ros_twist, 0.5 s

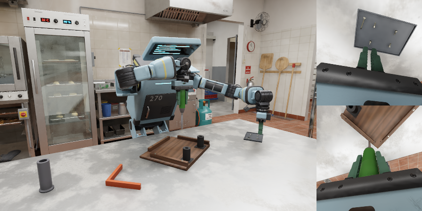R 423 -47 231, 1 0 -100, -12 -99 0, 34. L 620 365 48, 0 0 -100, -53 85 0, 10. Base. Camera 1323 -665 421, -87 45 -19, 46 89 -1

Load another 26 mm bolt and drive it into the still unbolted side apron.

right_twist: {linear: {x: 0.000, y: -0.001, z: -0.010}, angular: {x: 0.00, y: 0.00, z: 0.00}}
right_gripper: {position: 0.024}
left_twist: {linear: {x: 0.000, y: 0.000, z: 0.000}, angular: {x: 0.00, y: 0.00, z: 0.00}}
left_gripper: {position: 0.010}
cmd_vel: {linear: {x: 0.000, y: 0.000}, angular: {z: 0.000}}
